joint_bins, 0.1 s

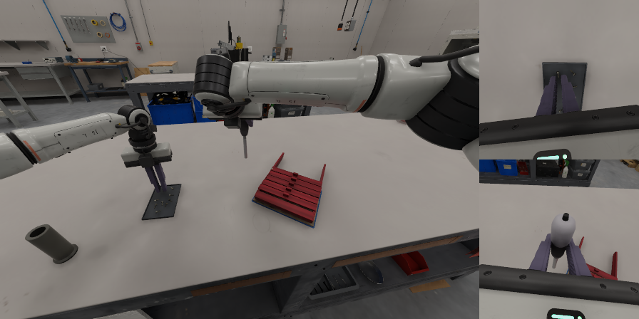R joints 113 3 -97 80 -122 88 85, 636 5 252, 80 -18 -57, -17 -98 7, 29. L joints 94 41 -96 71 -85 89 47, 562 301 29, -2 -1 -100, 31 -95 0, 10. Torso joints 217. Base. Camera 158 3 443, 82 3 -57, 4 -100 0

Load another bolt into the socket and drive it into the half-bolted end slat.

128 128 129 129 128 128 130 39 128 128 128 128 128 128 128 21 128 128 128 128
